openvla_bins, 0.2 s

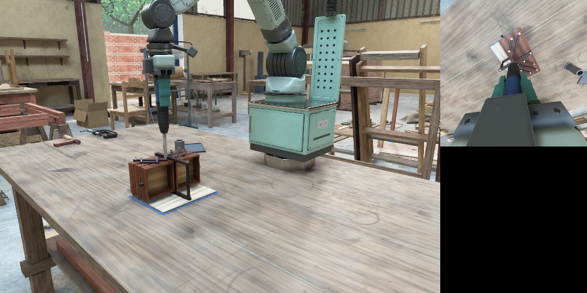R -158 -125 891, 1 97 25, -43 -22 87, 31. Camera 389, -1 -97 -26

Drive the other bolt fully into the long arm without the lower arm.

128 129 128 128 128 128 1
